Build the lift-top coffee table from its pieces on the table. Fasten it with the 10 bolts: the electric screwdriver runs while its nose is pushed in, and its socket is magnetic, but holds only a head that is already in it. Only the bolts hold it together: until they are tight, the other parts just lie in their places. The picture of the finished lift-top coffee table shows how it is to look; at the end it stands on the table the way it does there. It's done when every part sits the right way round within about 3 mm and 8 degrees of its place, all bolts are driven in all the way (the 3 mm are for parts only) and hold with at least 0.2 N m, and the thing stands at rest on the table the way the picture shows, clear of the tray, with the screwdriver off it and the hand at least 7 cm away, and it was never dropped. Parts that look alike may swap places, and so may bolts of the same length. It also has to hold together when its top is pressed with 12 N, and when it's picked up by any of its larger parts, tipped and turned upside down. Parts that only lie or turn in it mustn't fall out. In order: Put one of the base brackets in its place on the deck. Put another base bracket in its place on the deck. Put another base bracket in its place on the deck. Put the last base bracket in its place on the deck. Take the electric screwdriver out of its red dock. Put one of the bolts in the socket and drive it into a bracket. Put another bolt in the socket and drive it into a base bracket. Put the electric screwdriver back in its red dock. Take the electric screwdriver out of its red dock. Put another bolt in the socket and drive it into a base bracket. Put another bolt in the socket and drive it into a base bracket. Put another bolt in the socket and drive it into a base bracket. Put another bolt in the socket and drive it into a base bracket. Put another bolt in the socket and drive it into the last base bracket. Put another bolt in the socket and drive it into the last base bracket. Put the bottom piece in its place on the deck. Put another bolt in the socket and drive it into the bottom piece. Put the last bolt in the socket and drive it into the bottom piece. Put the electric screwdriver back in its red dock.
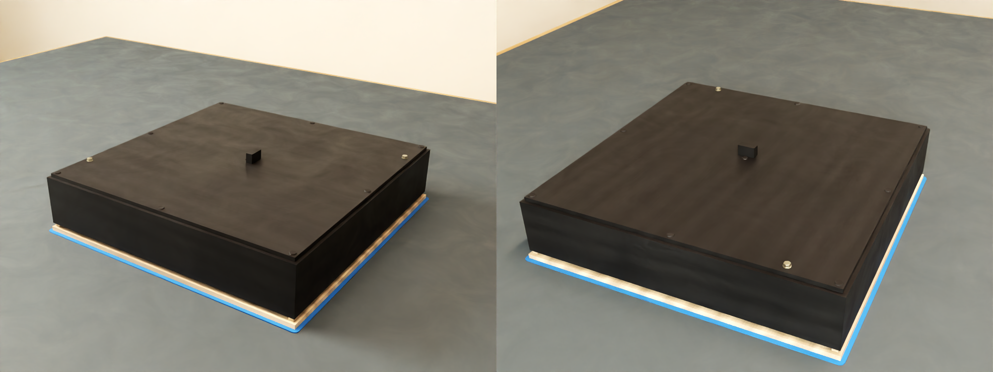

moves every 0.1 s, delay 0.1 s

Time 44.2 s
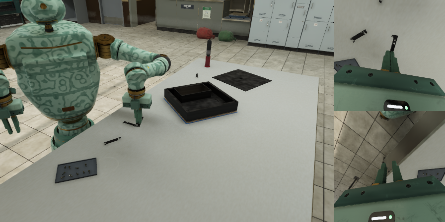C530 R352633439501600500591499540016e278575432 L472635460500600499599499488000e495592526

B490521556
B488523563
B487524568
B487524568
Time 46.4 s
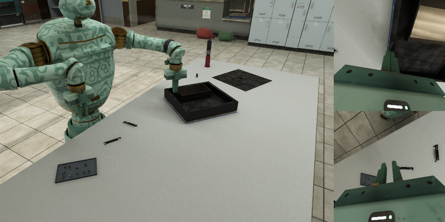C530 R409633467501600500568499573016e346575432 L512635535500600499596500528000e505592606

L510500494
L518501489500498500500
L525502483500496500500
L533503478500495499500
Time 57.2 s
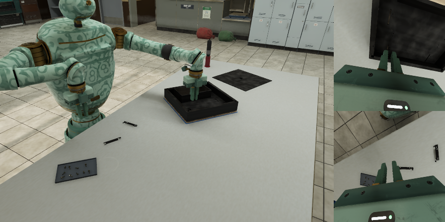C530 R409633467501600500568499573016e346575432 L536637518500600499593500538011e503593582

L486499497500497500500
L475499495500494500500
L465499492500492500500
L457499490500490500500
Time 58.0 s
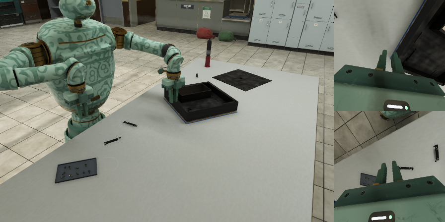C530 R409633467501600500568499573016e346575432 L506637511502600499581499559016e504593583

L449499488500488501500
L449499488500488501500
L449499488500488501500
L450499488500489500500
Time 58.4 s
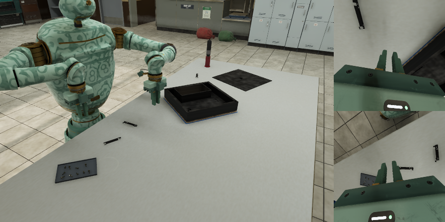C530 R409633467501600500568499574016e346575432 L484637505501600499568500573016e502591576

L450500488500489500500
L451502488500488501500
L454504489500489501500
L460507491500491500500
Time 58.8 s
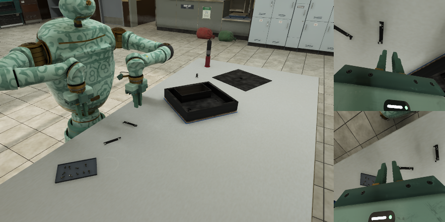C530 R409633467501600500568499573016e346575432 L462638500501600500554500584016e498588565

L470508493500493500500
L481508496500496501500
L490506498499498501500
L495503499499499500500
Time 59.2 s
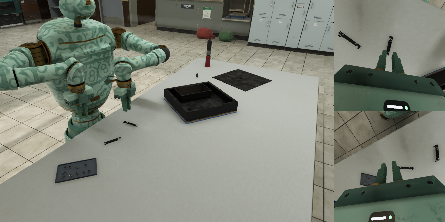C530 R409633467501600500568499574016e346575432 L451642497501600500547499588016e493588556

hold
hold
hold
hold
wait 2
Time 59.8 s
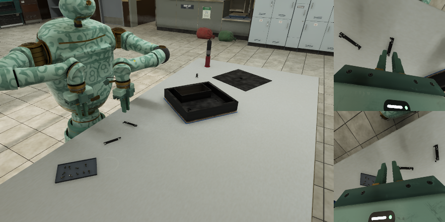C530 R409633467501600500568499574016e346575432 L450642497501600500546500589016e493589556

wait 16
L500501500
L502504499
L504510498
L506515498
L508519497
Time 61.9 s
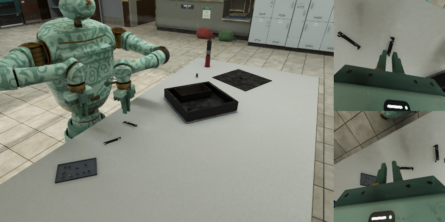C530 R409633467501600500568499574016e346575432 L451645496501600500546500589016e493591556

L508522497500501501500
L507523497
L505520497
L503516498
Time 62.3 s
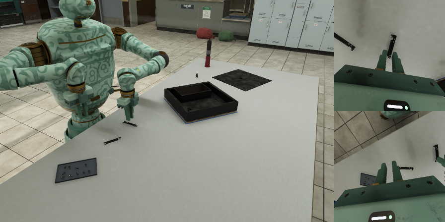C530 R409633467501600500568499574016e346575432 L455655495500600500547500588016e492598557

L501512500
L500509501
L500506501
L500504500
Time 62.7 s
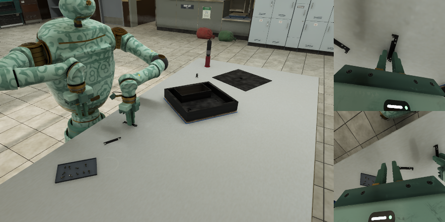C530 R409633467501600500568499574016e346575432 L456660495500600500547500588016e491602558

L500503500
L499502500
L500502501
L500501501
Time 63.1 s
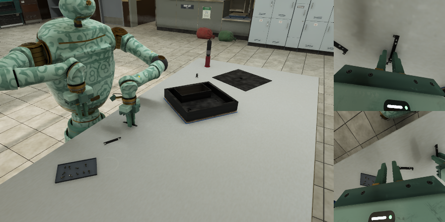C530 R409633467501600500568499573016e346575432 L456662494500600500547500588016e490603558

L500501501500500500493
L500500502
L501500503
L501499503
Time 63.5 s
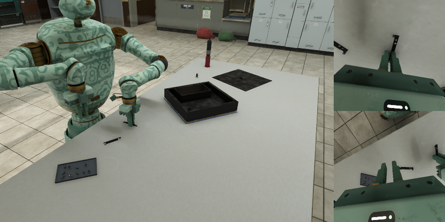C530 R409633467501600500568499573016e346575432 L456662495500600500547500588008e490603558

hold
hold
L500500501500500500492
hold
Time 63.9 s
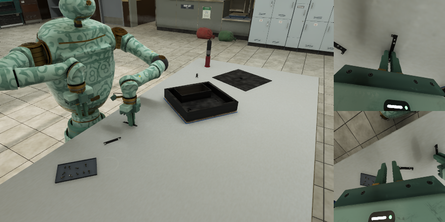C530 R409633467501600500568499574016e346575432 L456662495500600500547500588008e491603559

L500500501
hold
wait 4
L500499500
L500496500
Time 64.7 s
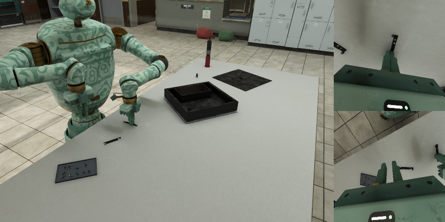C530 R409633467501600500568499574016e346575432 L456662496500600500547500588000e491603559

L500491500
L500484501
L500479501
L500477500
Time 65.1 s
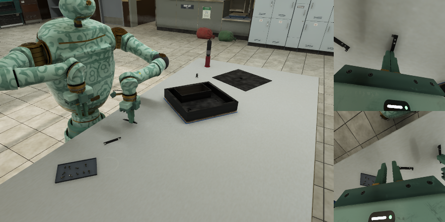C530 R409633467501600500568499574016e346575432 L456657496500600500547500588000e492600559

L500478500
L500484500
L500490501
hold
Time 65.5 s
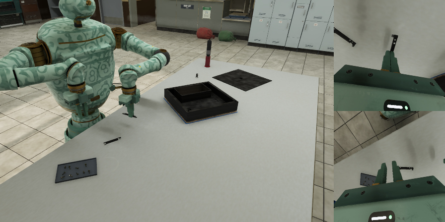C530 R409633467501600500568499573016e346575432 L456649495500600500547500588000e493594558

L500498500
hold
hold
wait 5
L500497502e500502501
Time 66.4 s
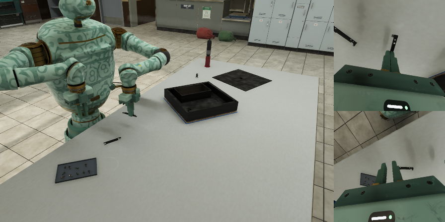C530 R409633467501600500568499574016e346575432 L457648495500600500547500588000e493593558

L502492503500501500500
L508486507500503500500
L515480512500505500500
L523479517500507500500
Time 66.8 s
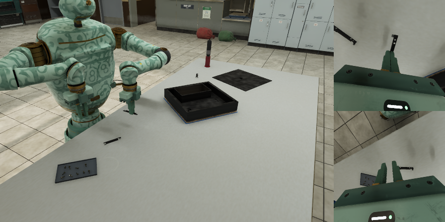C530 R409633467501600500568499574016e346575432 L457646496500600500548500588000e495592560

L532482524500510500500
L538488529501512500500
L541495531501513500500
L542500531500513500500
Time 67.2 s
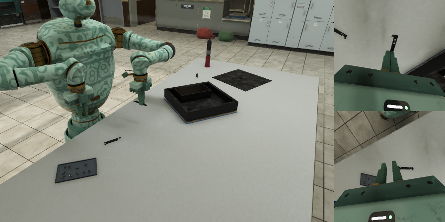C530 R409633467501600500568499574016e346575432 L472637507500600500561500579000e502588573

L543500533500514499500
L543499533501514499500
L542500532501514500500
L543500532500514500500
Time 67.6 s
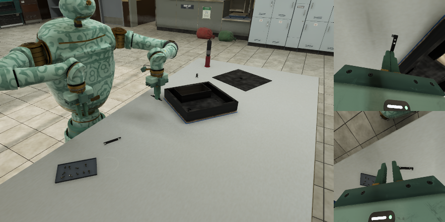C530 R409633467501600500568499573016e346575432 L488637519500600499574500567000e506590592

L543499532500513500500
L542499530500513499500
L537500527500512499500
L530500522501509500500
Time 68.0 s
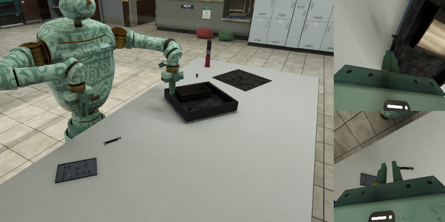C530 R409633467501600500568499574016e346575432 L510637535500600499588500548000e505591607

L520499514501506500500
L511500508500504499500
L504500504
hold
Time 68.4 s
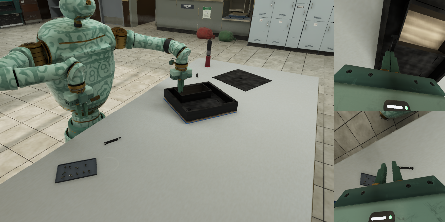C530 R409633467501600500568499573016e346575432 L520637542500600499593500538000e504591612

hold
hold
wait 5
L500501500
L500504500
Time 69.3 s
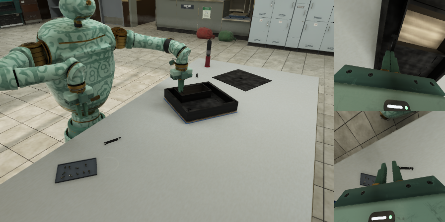C530 R409633467501600500568499574016e346575432 L520637542501600499593500538000e504591612

L499510500
L499515500
L500520500
L500523500
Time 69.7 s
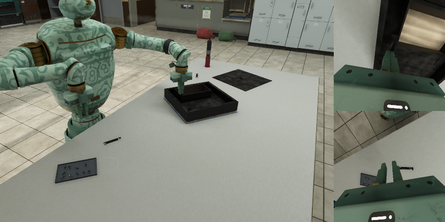C530 R409633467501600500568499574016e346575432 L520642542501600499593500538000e504594612

L500523500
L501521501500500500500
L501517501e496512500
L501513501
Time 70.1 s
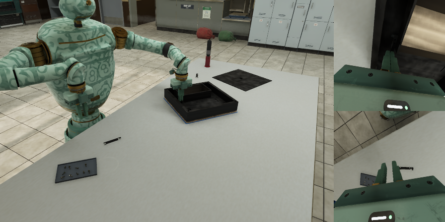C530 R409633467501600500568499574016e346575432 L520652542501600500593500538000e503599612

L501509501
L501505501
L500502501
L500501501
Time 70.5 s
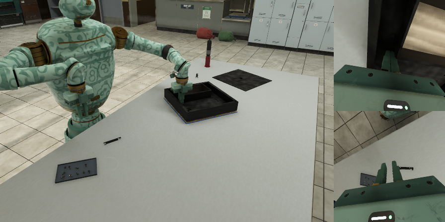C530 R409633467501600500568499573016e346575432 L521657542501600500593500538000e502602612

L500501500
hold
L500500500
L499501501
